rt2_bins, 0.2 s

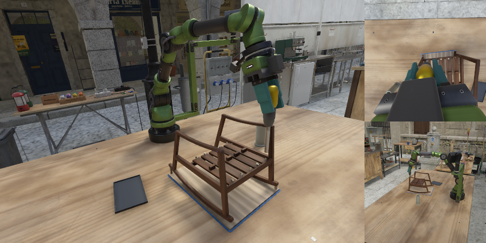R 573 86 270, 34 6 -94, 18 -98 0, 38. Camera 871 -317 416, -84 41 -35, 47 88 -9

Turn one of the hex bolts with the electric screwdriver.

0 129 131 122 132 127 128 179
